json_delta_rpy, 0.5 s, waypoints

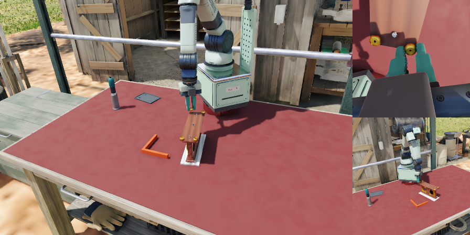R 244 197 158, 0 0 -100, 99 -12 0, 17. Camera 602 1270 760, -22 -84 -50, -95 29 -7

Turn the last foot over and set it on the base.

{"arm": {"position": {"x": -0.6, "y": -5.6, "z": -9.3}, "grip": 0.15}}
